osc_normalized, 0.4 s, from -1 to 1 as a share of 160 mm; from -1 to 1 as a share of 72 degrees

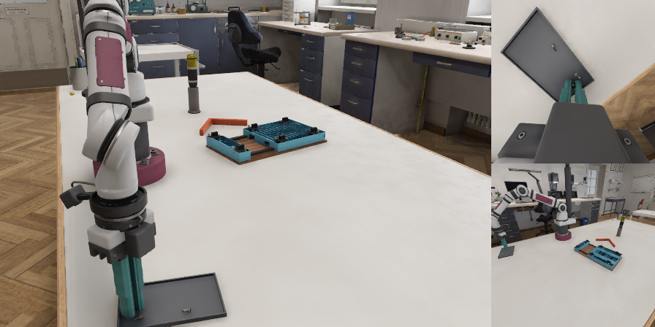R -71 -501 775, 0 0 -100, -80 -59 0, 6. Camera -106 -1009 1186, 35 86 -38, 93 -38 0

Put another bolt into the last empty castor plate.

[0.000, 0.001, 0.051, 0.001, -0.001, 0.027, 0.82]
